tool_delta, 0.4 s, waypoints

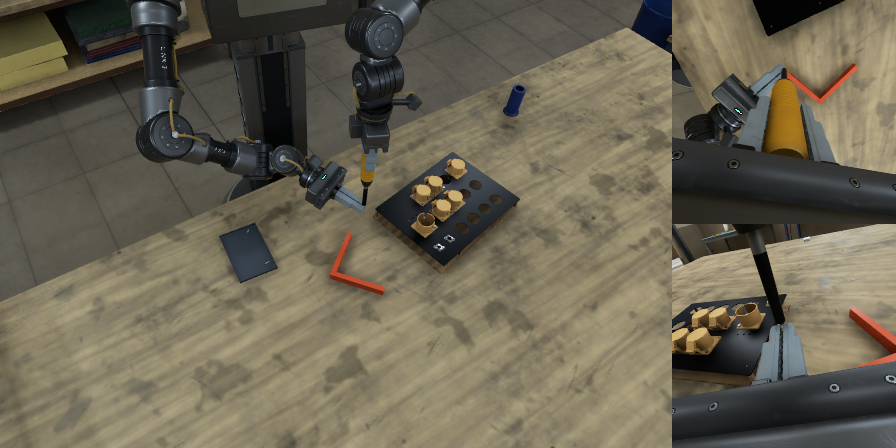R 82 945 763, 84 19 -51, -52 0 -86, 2. L 90 780 757, 0 100 0, 13 0 -99, 30. Base. Camera 1047, 2 80 60, 100 -3 0

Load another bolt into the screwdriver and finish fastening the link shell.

R503500500500501500499 L500500506500500500470 B500500500
